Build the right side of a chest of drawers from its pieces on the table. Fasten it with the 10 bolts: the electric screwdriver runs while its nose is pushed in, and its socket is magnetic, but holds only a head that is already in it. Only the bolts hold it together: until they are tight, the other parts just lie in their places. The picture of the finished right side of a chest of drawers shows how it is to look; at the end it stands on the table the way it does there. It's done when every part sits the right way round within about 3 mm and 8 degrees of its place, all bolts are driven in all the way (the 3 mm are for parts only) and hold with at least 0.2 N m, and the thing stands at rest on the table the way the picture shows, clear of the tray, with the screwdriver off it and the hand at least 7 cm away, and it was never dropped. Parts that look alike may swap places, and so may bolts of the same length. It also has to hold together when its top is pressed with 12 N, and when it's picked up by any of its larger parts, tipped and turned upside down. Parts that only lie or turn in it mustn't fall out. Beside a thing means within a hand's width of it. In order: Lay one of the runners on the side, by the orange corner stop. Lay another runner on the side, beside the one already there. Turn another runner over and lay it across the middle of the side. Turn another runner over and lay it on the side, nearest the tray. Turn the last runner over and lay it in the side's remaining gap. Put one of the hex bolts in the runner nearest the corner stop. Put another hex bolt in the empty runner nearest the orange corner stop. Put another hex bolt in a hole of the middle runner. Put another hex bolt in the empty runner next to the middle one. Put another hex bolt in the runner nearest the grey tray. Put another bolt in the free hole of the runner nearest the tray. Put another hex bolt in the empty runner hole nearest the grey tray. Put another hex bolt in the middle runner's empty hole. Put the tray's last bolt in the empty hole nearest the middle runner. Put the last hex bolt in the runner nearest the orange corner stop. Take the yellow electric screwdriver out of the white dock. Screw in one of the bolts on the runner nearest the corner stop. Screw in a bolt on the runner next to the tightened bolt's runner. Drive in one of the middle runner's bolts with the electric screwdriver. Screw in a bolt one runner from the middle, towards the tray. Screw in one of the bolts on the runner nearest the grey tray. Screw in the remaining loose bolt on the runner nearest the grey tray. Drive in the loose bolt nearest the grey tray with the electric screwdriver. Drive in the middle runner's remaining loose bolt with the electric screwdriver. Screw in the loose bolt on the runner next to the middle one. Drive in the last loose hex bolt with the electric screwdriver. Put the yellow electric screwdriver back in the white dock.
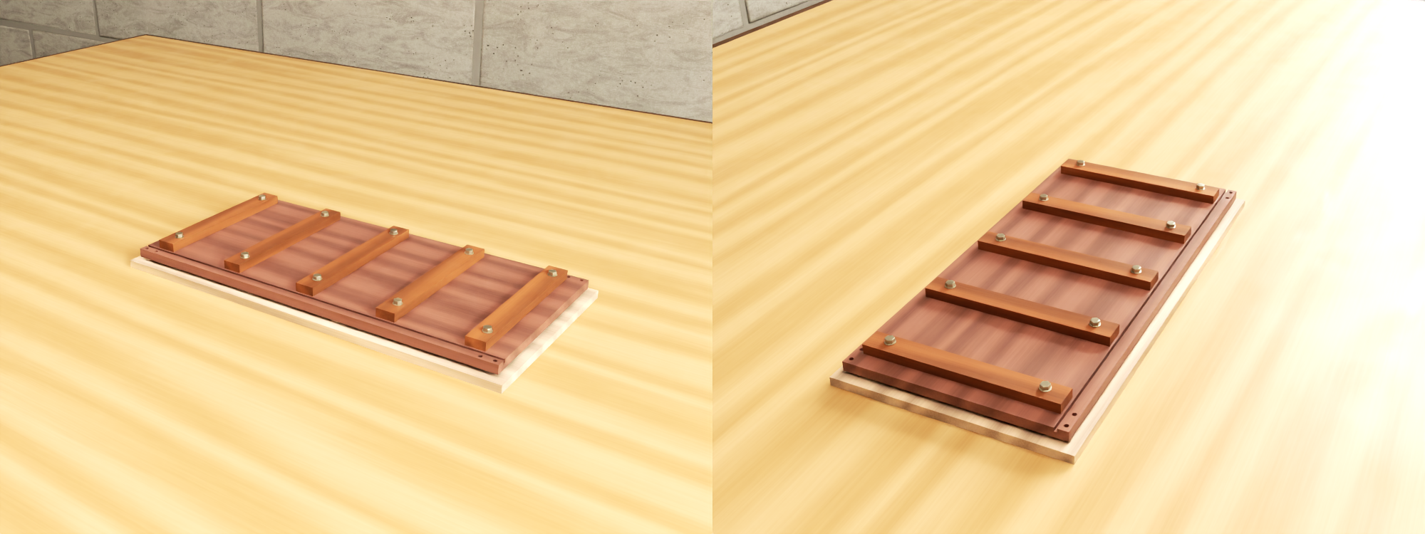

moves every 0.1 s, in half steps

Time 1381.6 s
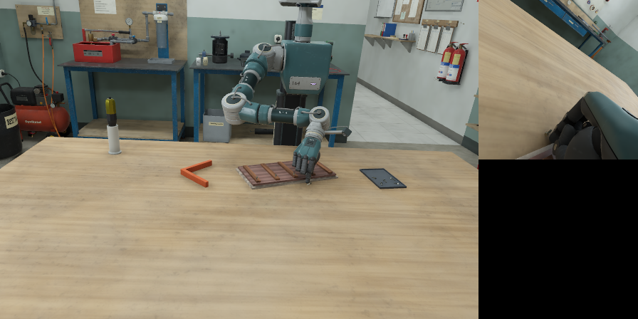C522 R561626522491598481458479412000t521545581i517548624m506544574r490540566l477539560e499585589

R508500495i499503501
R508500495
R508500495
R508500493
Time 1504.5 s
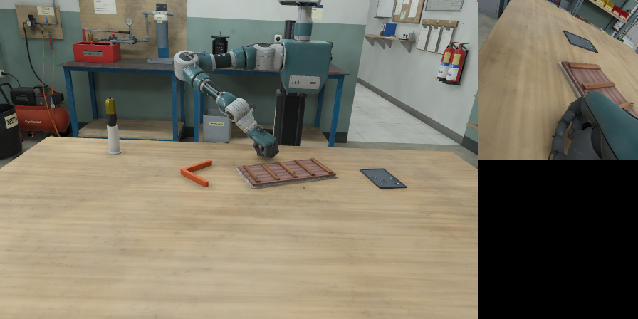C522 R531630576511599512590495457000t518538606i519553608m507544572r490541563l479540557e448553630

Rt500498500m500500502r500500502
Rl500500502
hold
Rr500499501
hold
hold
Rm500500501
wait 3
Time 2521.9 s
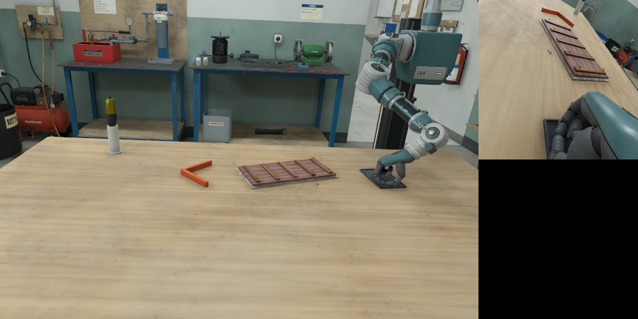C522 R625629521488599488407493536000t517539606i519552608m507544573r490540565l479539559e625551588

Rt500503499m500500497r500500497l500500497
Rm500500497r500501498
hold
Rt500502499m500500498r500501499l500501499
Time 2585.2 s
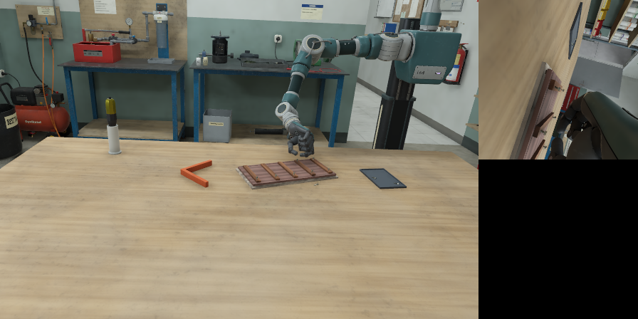C522 R556617554463546420591500458000t517536606i518559608m506543574r490541566l479540559e579534653

R502436502
R500436502
R502450502
R502470502
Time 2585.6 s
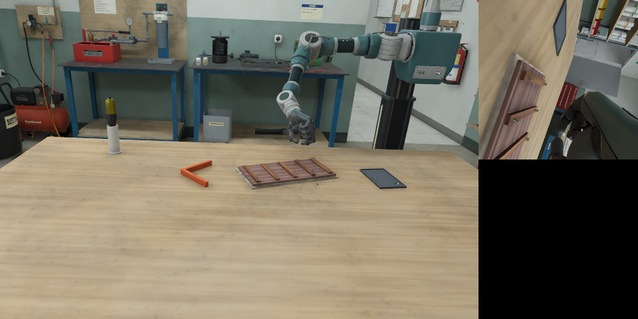C522 R556606554462546420591500458000t517536606i518559608m506543574r490541566l479540559e578531661

R502484502
hold
hold
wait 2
B500498500
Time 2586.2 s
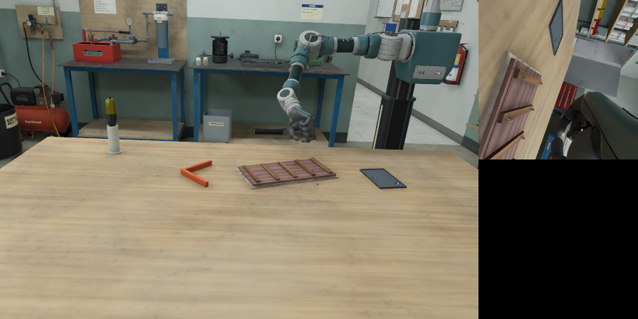C522 R556604554463546420591500458000t517536606i518559608m506543574r490541566l479540559e578530662

B500494500
B501487500
B501481500
B501474500
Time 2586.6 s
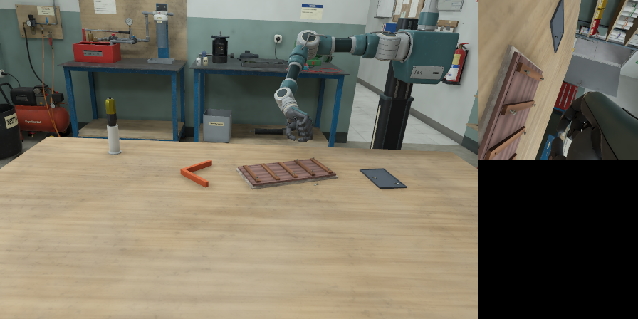C522 R552604554463546420591500458000t517536606i518559608m506543574r490541566l479540559e574530662

B501469500
B501464500
B502460500
B502457500
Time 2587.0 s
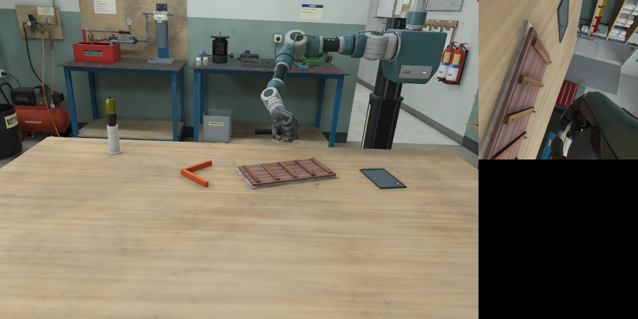C522 R538604553463546420591500458000t517536606i518559608m506543574r490541566l479540559e560530661

B502454500
B501452500
B502451500
B502450500
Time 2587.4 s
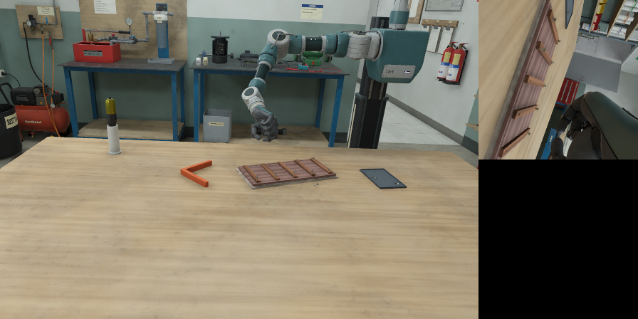C522 R519604553463546420591500458000t517536606i518559608m506543574r490541566l479540559e541530661

B502451500
B501452500
B502454500
B502456500
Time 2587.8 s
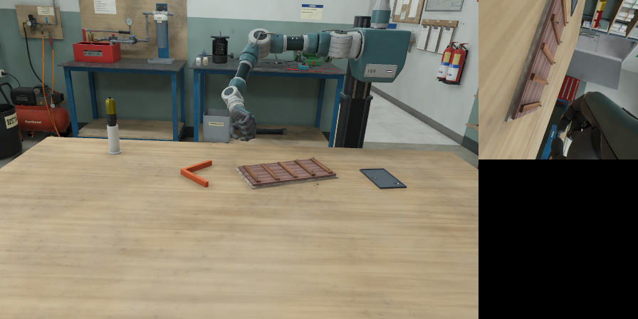C522 R500604552463546420591500458000t517536606i518559608m506543574r490541566l479540559e522530660

B502460500
B501465500
B501470500
B501475500
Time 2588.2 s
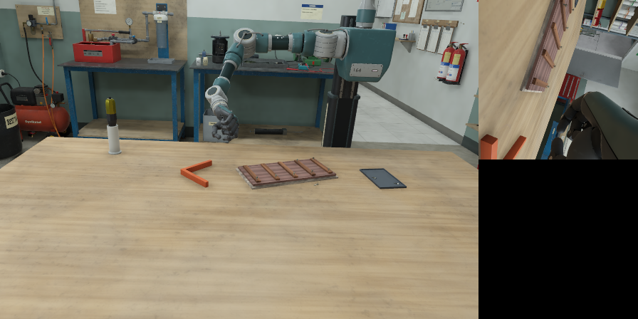C522 R486604551463546420591500458000t517536606i518559608m506543574r490541566l479540559e507530659

B501480500
B500486500
hold
hold
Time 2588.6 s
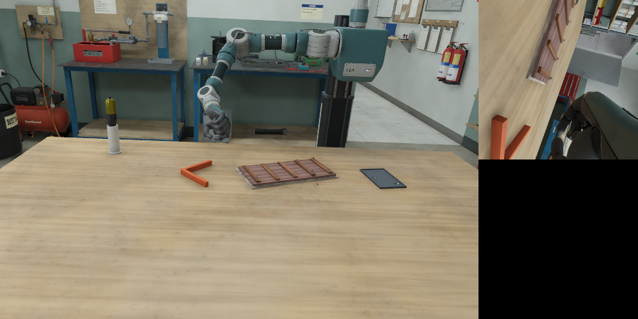C522 R479604551463546420591500458000t517536606i518559608m506543574r490541566l479540559e501530659

hold
hold
hold
hold
